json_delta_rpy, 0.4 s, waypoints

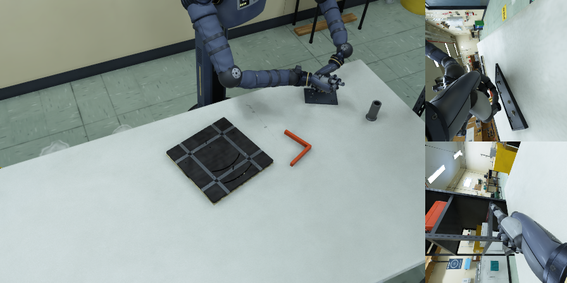R 560 161 198, 34 87 36, 92 -21 -34, 0, tips 66 95 80, 21 33 65, 5 30 59, -11 26 54, -28 40 72. L 472 169 24, 62 -52 -59, 65 76 0, 0, tips 16 -40 106, 19 -51 108, 7 -44 65, -10 -42 59, -21 -41 53. Base. Camera 1246 -1119 1369, -49 41 -77, 64 77 0

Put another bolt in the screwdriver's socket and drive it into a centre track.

{"right": {"position": {"x": 1.2, "y": -0.2, "z": 1.9}, "rotation": {"roll": -0.1, "pitch": 0.3, "yaw": -0.1}, "thumb": {"thumb_x": -1.7, "thumb_y": 0.9, "thumb_z": 0.1}, "index": {"index_x": 0.0, "index_y": 0.4, "index_z": -2.1}, "middle": {"middle_x": -0.1, "middle_y": 2.3, "middle_z": -0.3}, "ring": {"ring_x": 0.6, "ring_y": 1.4, "ring_z": -2.3}, "little": {"little_x": -0.1, "little_y": 0.1, "little_z": -1.8}}, "left": {"position": {"x": -3.0, "y": 1.8, "z": -6.6}, "rotation": {"roll": 0.1, "pitch": 0.2, "yaw": 0.0}, "thumb": {"thumb_x": 1.5, "thumb_y": -1.8, "thumb_z": -0.4}, "index": {"index_x": 0.3, "index_y": 2.1, "index_z": -1.1}, "middle": {"middle_x": 0.0, "middle_y": 0.0, "middle_z": 2.6}, "ring": {"ring_x": 0.0, "ring_y": 1.0, "ring_z": 2.4}, "little": {"little_x": 0.8, "little_y": 0.8, "little_z": 1.7}}}
